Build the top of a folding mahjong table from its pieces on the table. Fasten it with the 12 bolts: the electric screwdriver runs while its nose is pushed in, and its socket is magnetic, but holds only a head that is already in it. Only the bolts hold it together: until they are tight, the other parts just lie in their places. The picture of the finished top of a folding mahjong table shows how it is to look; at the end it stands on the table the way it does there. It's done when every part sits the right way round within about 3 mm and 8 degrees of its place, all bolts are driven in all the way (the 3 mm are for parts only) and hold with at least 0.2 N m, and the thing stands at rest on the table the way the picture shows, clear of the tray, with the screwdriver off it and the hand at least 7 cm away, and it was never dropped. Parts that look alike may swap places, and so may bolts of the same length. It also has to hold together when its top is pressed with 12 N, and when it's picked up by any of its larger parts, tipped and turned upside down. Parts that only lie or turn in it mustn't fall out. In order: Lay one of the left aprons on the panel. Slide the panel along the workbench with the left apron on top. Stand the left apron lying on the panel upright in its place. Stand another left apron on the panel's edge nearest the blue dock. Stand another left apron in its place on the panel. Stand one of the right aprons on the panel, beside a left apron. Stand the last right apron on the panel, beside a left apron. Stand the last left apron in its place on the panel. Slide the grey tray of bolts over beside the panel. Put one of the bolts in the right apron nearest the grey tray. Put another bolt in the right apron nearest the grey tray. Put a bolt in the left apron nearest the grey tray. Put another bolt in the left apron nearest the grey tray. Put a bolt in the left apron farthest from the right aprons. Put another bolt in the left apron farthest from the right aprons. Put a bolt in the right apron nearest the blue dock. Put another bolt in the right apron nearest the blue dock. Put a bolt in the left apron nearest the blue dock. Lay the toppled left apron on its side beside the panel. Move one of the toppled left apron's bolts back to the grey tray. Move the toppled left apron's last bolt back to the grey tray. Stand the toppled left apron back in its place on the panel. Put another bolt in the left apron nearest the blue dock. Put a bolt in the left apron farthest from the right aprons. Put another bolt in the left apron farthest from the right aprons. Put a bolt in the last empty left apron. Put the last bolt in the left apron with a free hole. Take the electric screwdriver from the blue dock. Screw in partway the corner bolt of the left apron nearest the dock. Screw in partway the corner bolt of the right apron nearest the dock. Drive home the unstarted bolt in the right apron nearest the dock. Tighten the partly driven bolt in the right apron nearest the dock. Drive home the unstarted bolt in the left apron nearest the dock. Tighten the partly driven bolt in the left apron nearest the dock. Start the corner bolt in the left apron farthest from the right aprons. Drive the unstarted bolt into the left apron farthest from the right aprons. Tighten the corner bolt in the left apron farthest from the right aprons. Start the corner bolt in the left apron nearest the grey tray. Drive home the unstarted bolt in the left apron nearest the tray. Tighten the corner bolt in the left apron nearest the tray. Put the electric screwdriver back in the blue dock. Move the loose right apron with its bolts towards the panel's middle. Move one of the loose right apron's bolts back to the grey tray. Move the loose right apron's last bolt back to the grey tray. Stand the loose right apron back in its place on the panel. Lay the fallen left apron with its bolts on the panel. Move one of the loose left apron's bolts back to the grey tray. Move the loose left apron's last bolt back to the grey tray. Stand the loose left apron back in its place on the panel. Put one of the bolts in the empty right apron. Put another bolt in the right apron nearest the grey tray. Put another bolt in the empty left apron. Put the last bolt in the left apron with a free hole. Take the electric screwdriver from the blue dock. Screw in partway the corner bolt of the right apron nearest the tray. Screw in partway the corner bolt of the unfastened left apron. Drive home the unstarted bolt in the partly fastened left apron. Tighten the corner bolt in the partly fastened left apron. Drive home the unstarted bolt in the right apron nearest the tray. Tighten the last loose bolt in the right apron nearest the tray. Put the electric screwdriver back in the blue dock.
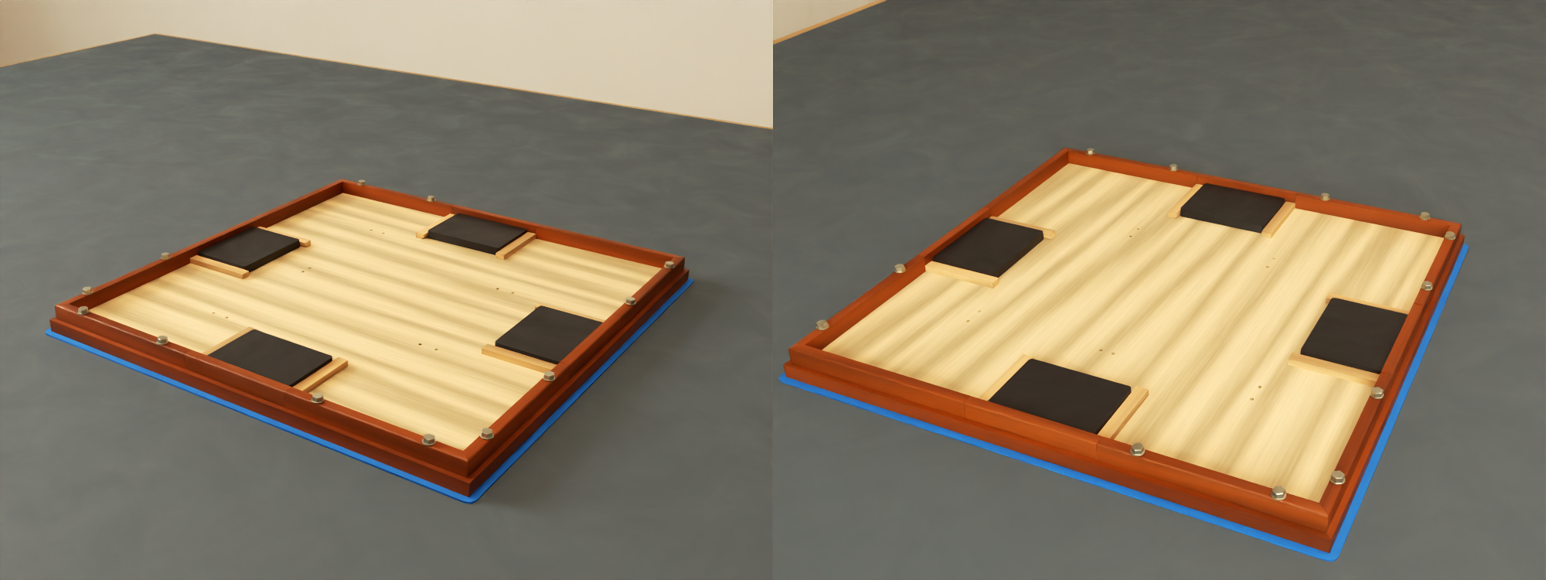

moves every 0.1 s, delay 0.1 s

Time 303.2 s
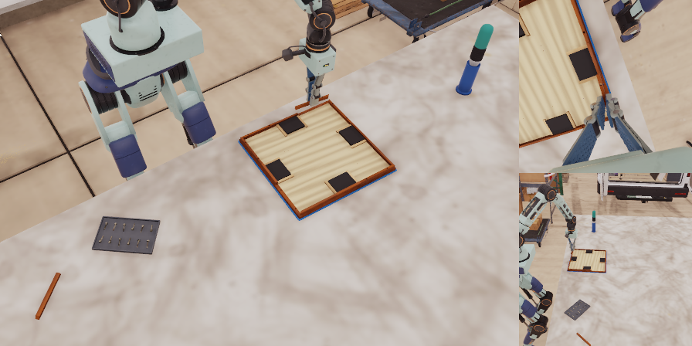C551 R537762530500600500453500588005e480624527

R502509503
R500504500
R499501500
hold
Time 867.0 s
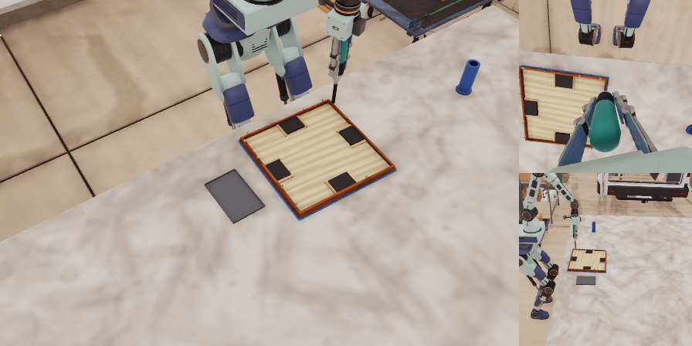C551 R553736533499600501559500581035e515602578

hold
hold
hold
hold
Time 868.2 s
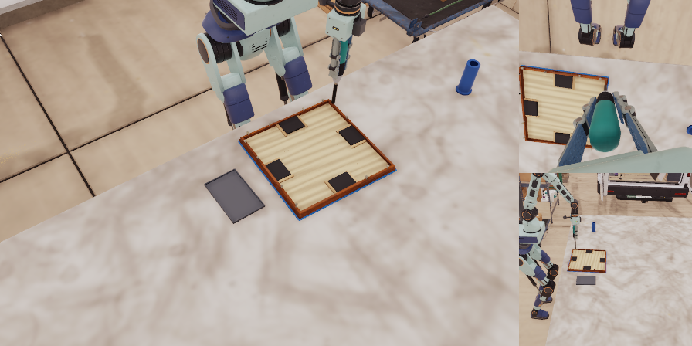C551 R553736533499600501559500581035e515602578

hold
hold
hold
hold
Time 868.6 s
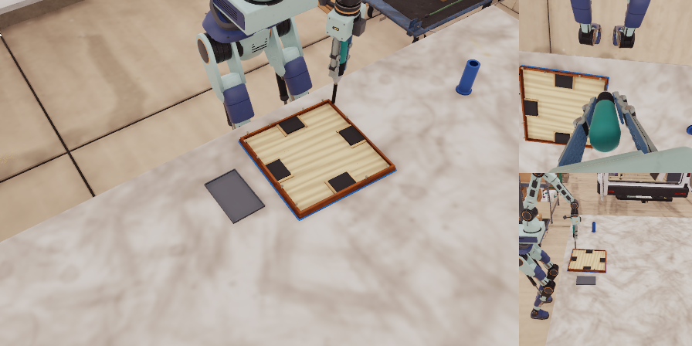C551 R553736533499600501559500581035e515602578

R500503500
hold
R501502499
R501502500
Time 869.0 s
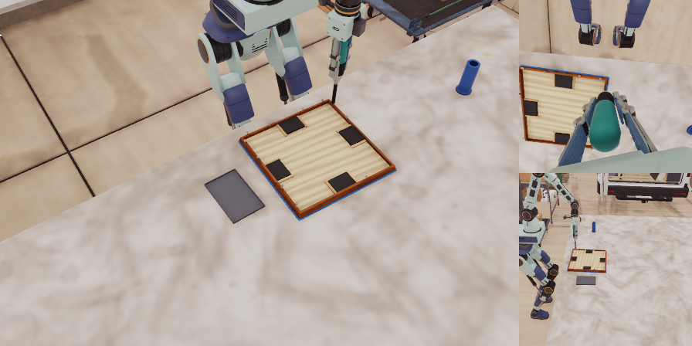C551 R553737533499600501559500581035e515602578

R500502501
R499502502499499499500
hold
R499502501
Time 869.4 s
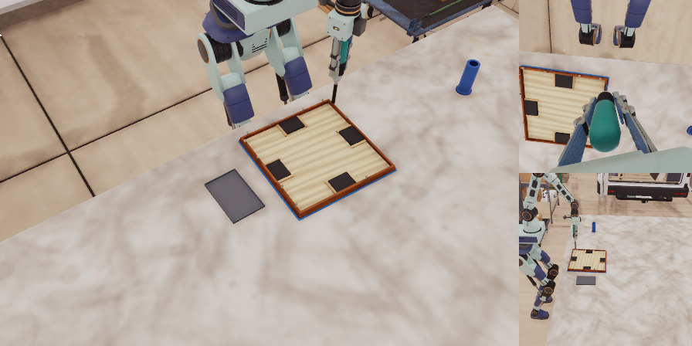C551 R553737533499600500558500581035e515602579

R499503500
R498502499
R499502499
R500502499
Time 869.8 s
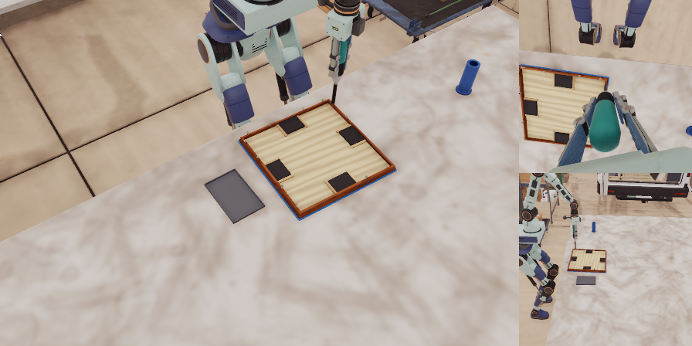C551 R553737533500600500558500581035e515602579

R501502499
R501502499
hold
R500502500
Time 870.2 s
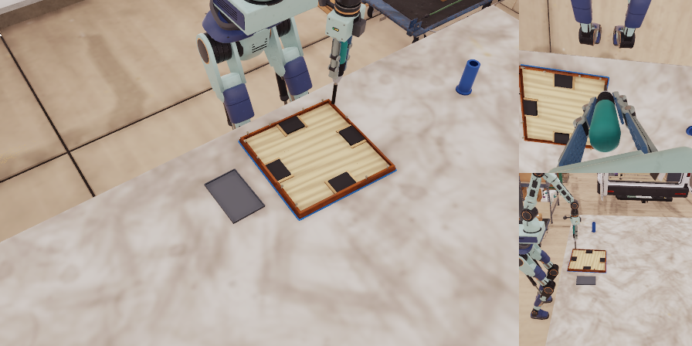C551 R553737533499600501558500581035e515602578

R499502501
hold
R500502500
hold
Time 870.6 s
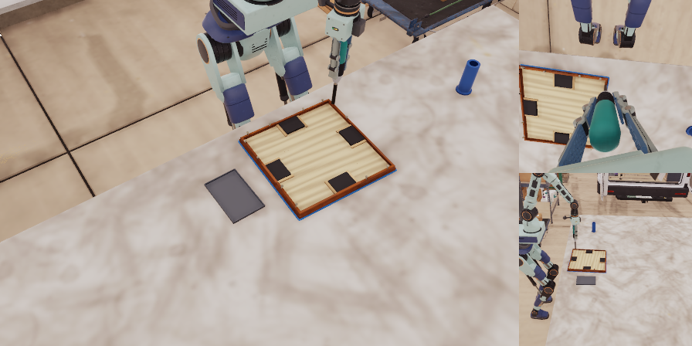C551 R553737533500600500558500581035e515602578

hold
R500501500e505500503
R500499500
R500498500
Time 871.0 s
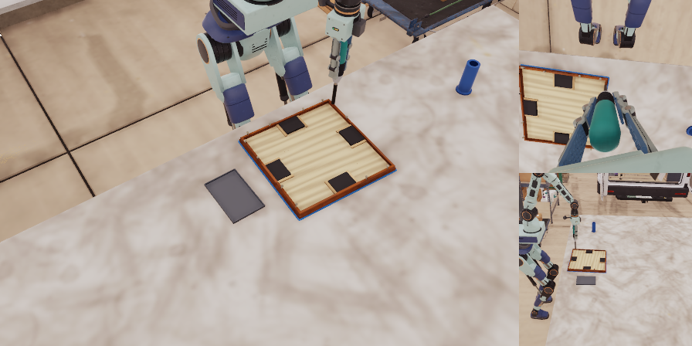C551 R553737533499600501558500581035e516602579

hold
R499487500
R499465500
R499461501
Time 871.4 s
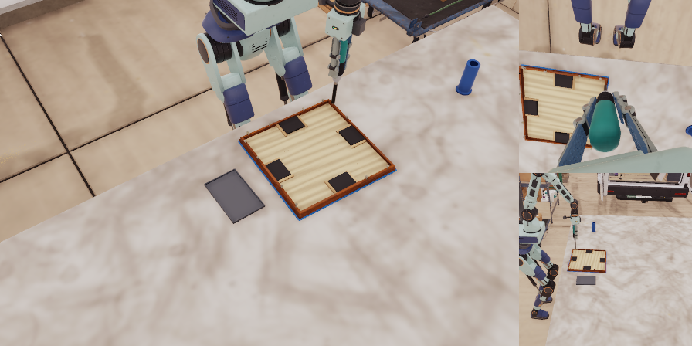C551 R553733533500600500558500581035e513600584

R500479501
R501496499
hold
hold
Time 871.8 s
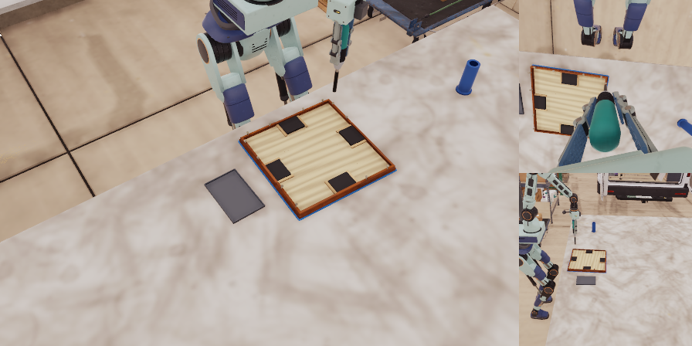C551 R553725533499600500558500581035e512599587

hold
hold
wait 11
R498500501500502500500
R495503502500506500500
